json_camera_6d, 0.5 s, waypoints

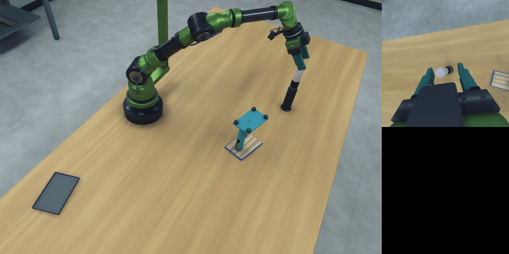R 434 -254 1200, 48 68 55, -39 73 -56, 60. Camera 1724, 4 -68 -74
{"arm": {"position": [0.434, -0.254, 1.200], "rotation": [0.783, -0.052, -0.620, -0.392, 0.732, -0.557], "gripper": 0.060}}

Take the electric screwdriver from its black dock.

{"arm": {"position": [0.455, -0.262, 1.221], "rotation": [0.788, -0.309, -0.532, -0.167, 0.725, -0.668], "gripper": 0.060}}
